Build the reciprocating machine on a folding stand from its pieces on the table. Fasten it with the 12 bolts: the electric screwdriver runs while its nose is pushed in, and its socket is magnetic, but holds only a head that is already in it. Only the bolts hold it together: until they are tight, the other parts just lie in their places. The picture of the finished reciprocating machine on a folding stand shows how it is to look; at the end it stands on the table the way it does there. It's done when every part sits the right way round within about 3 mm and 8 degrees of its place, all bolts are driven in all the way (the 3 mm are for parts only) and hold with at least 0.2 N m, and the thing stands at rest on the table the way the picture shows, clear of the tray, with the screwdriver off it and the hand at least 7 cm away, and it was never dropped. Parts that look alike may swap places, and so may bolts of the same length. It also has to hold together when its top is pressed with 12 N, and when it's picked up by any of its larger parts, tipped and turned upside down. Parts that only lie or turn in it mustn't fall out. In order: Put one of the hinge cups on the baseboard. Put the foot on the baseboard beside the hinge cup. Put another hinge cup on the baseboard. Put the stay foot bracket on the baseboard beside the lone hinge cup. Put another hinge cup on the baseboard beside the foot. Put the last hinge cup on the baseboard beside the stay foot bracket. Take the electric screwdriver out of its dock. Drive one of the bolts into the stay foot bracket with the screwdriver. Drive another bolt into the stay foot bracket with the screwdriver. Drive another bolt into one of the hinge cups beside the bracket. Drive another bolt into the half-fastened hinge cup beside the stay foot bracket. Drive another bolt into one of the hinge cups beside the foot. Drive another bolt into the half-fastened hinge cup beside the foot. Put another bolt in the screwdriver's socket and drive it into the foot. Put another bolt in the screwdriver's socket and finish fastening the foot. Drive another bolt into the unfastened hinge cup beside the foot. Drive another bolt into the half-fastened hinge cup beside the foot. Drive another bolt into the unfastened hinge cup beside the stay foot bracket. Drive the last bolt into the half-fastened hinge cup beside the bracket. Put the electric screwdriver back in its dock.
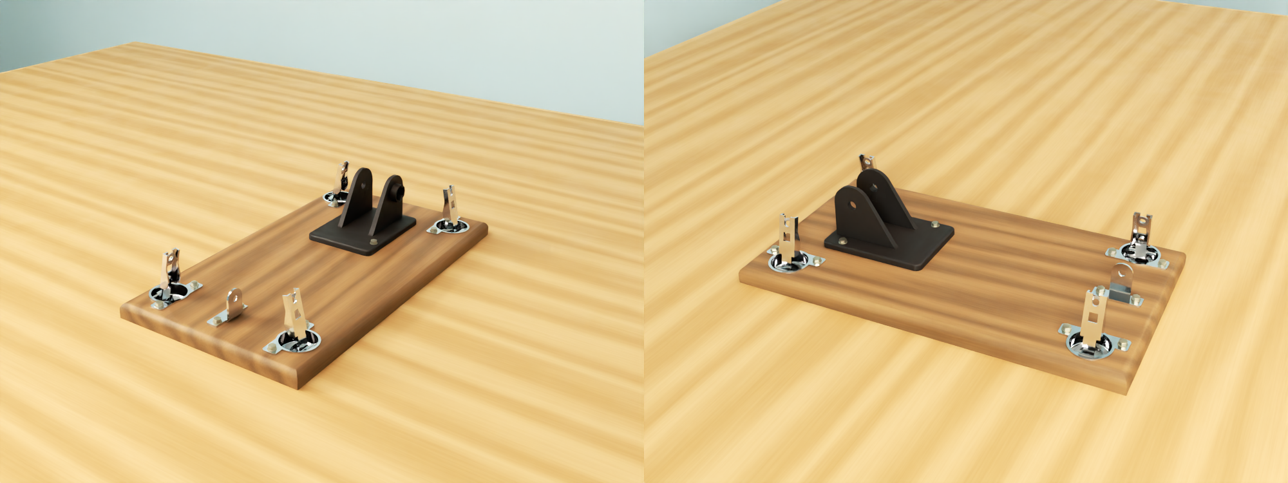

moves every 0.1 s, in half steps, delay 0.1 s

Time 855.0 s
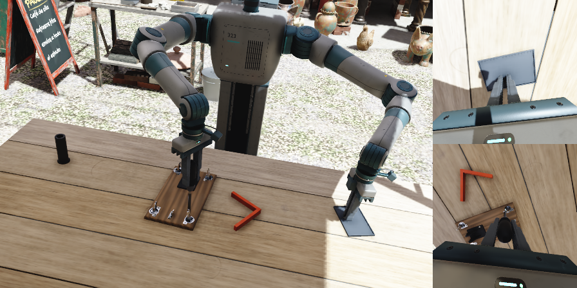C533 R493703510501600499431499428033e451618584 L633742519494600500503500400011e679653590

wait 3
R501500504
R503496505
hold
R501498506
R497496506
R495496507
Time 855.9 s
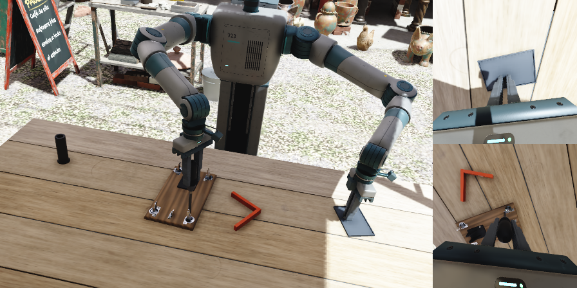C533 R493704510501600499431500428033e451618584 L633742519494600500504500400010e679653590

R495496505
R496496501
hold
R500496500
R502496500
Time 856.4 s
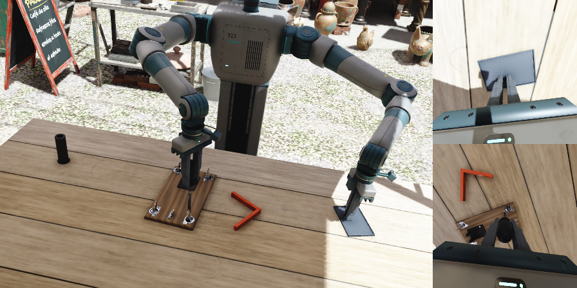C533 R493703510501600499431500428033e450618584 L633742519494600500504500400011e679653590

R504498503
hold
R501498506
R497496506
R495496505
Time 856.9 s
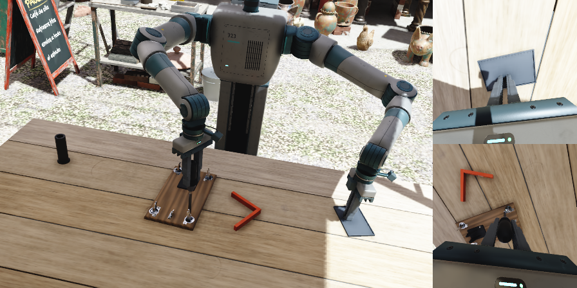C533 R493704510501600499431500428033e451618584 L633742519494600500504500400011e679653590

hold
R498498502
hold
hold
R500498502
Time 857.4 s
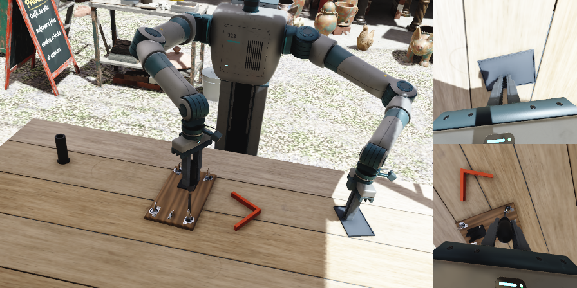C533 R493704510501600499431500428033e450618584 L633742519494600500503500400011e679653590

hold
hold
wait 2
L498500502500500500503
R498498502
R495502503 L498500502500500500494
